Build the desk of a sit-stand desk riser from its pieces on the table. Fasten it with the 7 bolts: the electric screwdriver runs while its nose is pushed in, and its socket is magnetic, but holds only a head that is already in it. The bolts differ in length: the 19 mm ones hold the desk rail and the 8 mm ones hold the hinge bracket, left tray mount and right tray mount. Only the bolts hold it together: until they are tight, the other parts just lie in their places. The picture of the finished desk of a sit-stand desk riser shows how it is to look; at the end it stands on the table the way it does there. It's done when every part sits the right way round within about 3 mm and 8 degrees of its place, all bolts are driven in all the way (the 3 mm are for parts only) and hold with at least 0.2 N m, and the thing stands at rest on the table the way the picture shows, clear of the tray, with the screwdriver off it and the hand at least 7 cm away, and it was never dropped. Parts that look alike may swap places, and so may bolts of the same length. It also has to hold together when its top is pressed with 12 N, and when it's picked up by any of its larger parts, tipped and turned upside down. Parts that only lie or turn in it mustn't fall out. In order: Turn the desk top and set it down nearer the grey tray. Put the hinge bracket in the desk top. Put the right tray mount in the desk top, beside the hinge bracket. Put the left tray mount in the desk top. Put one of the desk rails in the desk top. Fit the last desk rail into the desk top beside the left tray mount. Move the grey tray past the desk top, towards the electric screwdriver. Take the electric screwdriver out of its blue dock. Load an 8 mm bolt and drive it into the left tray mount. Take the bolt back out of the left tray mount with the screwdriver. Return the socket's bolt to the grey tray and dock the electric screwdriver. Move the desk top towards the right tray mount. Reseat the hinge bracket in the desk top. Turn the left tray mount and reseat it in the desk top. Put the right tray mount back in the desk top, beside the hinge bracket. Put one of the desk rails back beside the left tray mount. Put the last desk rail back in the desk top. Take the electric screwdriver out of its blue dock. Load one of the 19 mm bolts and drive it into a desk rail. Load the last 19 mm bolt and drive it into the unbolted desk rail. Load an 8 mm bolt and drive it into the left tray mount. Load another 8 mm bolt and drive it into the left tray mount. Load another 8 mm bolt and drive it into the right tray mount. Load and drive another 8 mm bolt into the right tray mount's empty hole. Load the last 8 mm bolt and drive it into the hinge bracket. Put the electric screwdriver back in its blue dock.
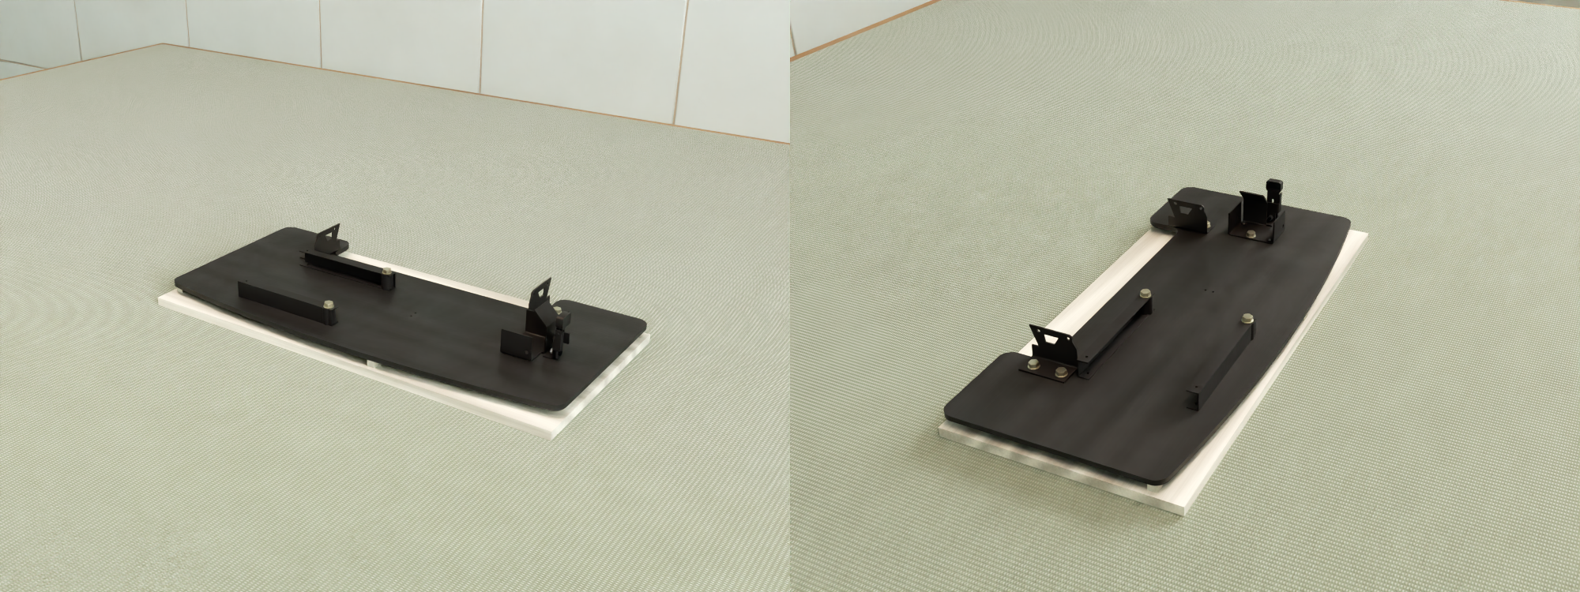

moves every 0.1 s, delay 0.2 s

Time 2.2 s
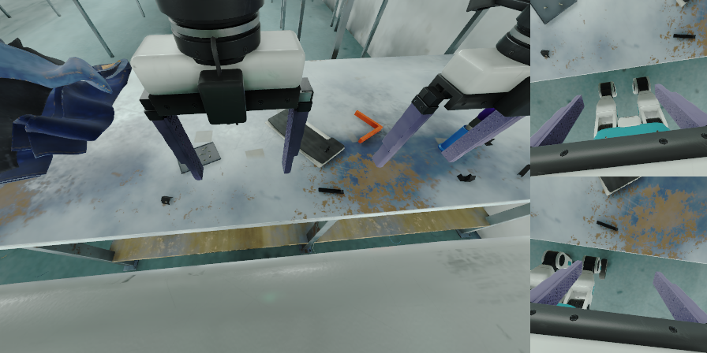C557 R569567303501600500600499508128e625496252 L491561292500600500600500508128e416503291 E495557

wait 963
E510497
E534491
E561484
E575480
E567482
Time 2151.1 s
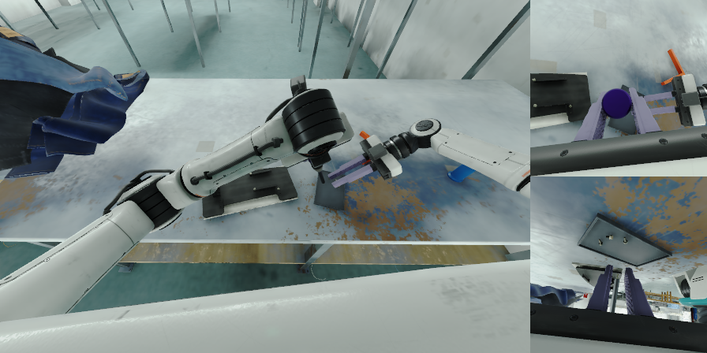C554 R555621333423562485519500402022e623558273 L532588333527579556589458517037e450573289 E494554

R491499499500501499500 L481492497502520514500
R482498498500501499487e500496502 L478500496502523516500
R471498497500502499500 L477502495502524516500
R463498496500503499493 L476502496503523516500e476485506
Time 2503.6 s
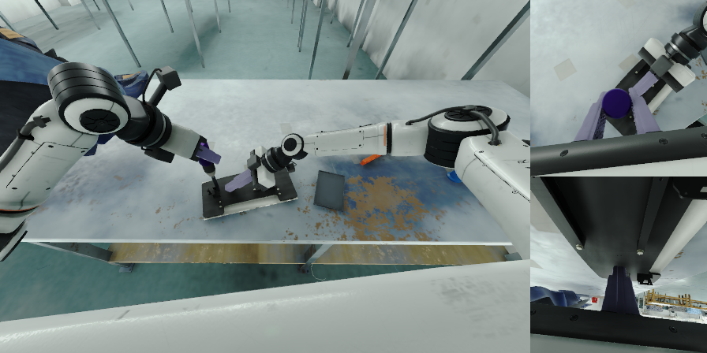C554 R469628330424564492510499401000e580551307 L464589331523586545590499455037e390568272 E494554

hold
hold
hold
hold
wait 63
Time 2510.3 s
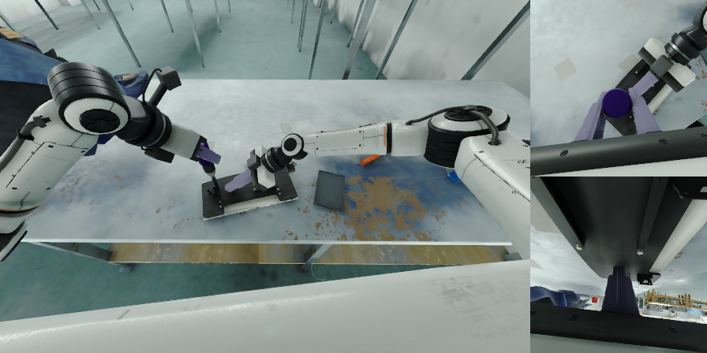C554 R469628330424564492510499401000e580551307 L464589331523586545590499455037e390568272 E494554

hold
hold
hold
hold
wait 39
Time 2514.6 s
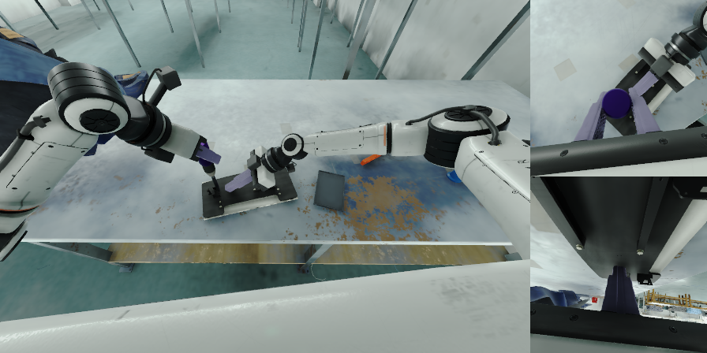C554 R469628330424564492510499401000e580551307 L464589331523586545590499455037e390568272 E494554

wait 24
L499500500
L499502500
L499503499
L499503499
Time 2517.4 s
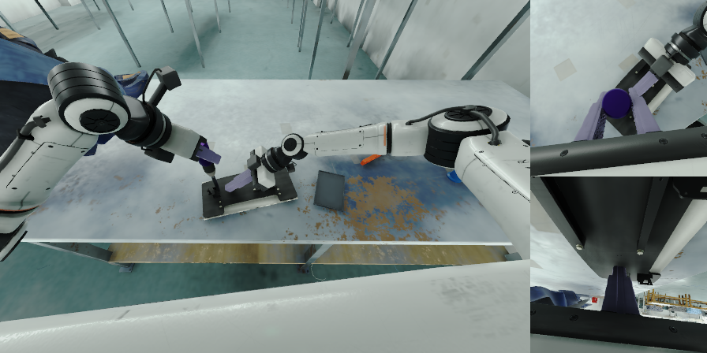C554 R469628330424564492510499401000e580551307 L464589331523586545590499455037e390568272 E494554

L500503500
L500503501
L500502501
L500501500
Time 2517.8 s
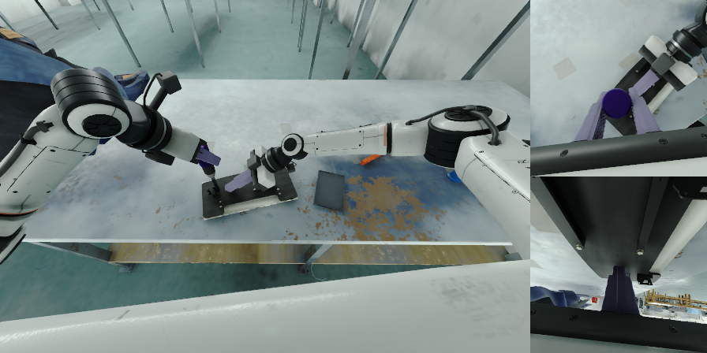C554 R469628330424564492510499401000e580551307 L463590331523586545590499455037e389569271 E494554

L500501500
hold
L499500500
L499500500
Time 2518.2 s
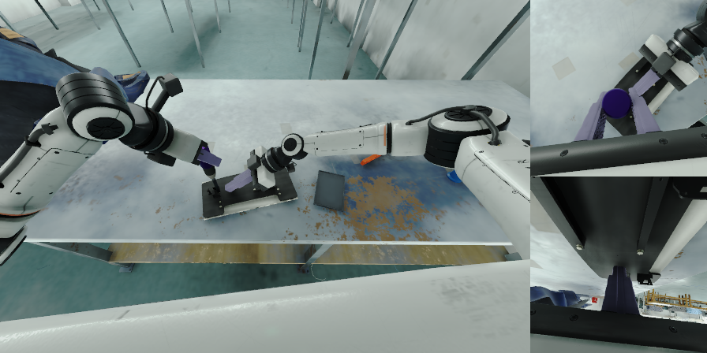C554 R469628330424564492510499401000e580551307 L464592331523586545590499455037e389569271 E494554

L500501500
L500501500
L500501500
L500501500
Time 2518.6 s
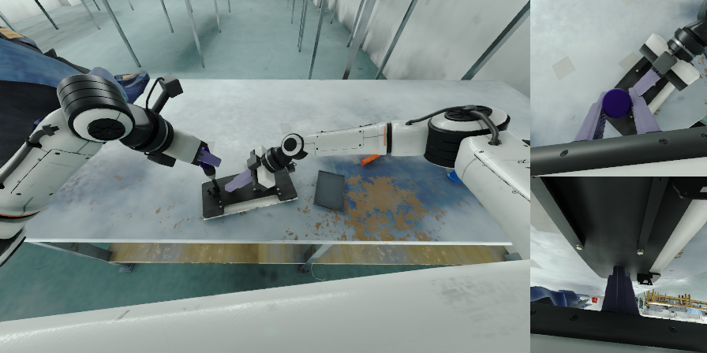C554 R469628330424564492510499401000e580551307 L463592331523586545590499455037e389570270 E494554

L499501500
hold
L499501500
hold
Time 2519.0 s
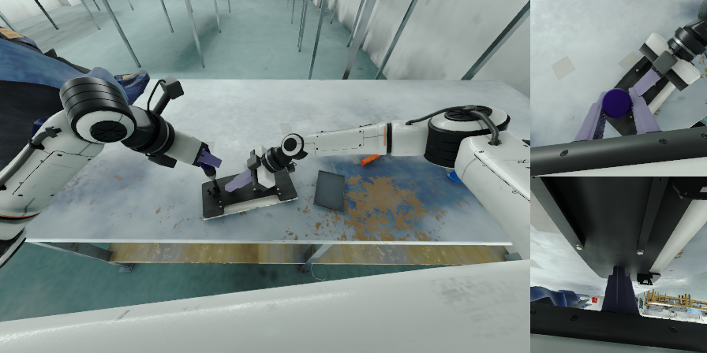C554 R469628330424564492510499401000e580551307 L463593331523586545590499455037e389570270 E494554

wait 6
L499502501499500501500
hold
hold
L500501500
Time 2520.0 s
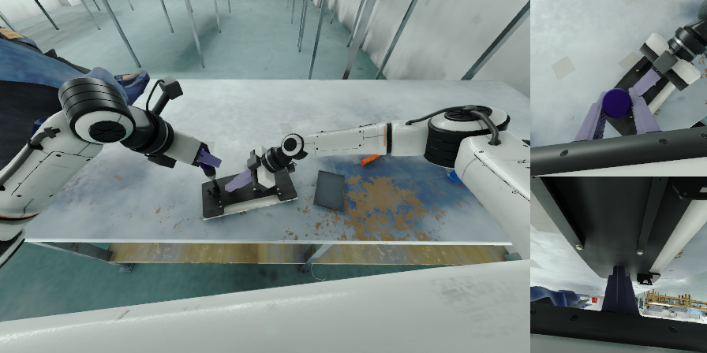C554 R469628330424564492510499401000e580551307 L463593331523586545590499455037e389570270 E494554

hold
hold
hold
hold
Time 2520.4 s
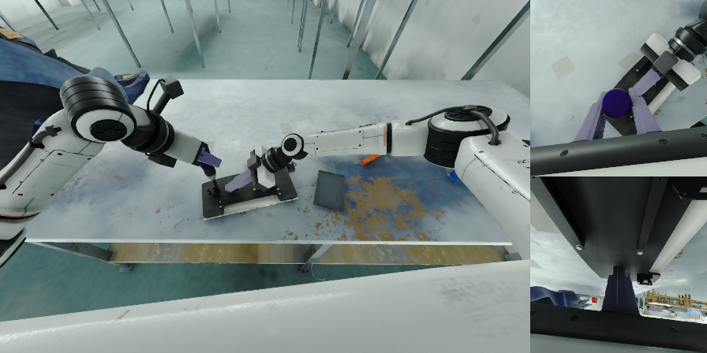C554 R469628330424564492510499401000e580551307 L463593331523586545590499456037e389570270 E494554

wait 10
L499503500
L499505500
L499506500
hold
L499505500
L499504500
